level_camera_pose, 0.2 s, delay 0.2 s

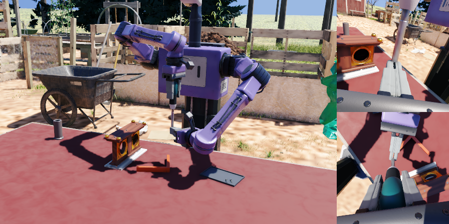R 28 303 1320, 0 100 0, -60 0 -80, 35. L 32 453 1311, -54 10 84, 84 0 54, 2. Base. Camera 593, 1 27 96, 100 -2 0
R507576580500600500440500420035 L508613578446510584584500554002 B500500500

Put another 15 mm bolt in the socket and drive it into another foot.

R507576580500600500440500420025 L508613578446510584584500554007
